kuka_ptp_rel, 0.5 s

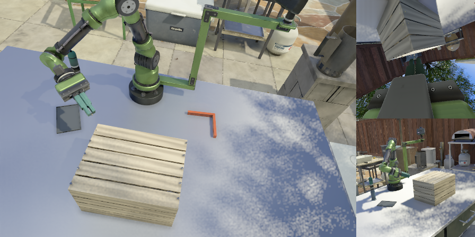R joints 17 19 -38 117 34 112 13, 350 -116 227, 55 72 -42, -76 64 11, 6. Camera 820 168 840, -64 1 -77, -13 98 12

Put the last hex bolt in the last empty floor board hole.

PTP_REL {A1 3.81, A2 3.92, A3 9.24, A4 -0.18, A5 -0.29, A6 10.45, A7 -15.96}
GRIP(0.0)
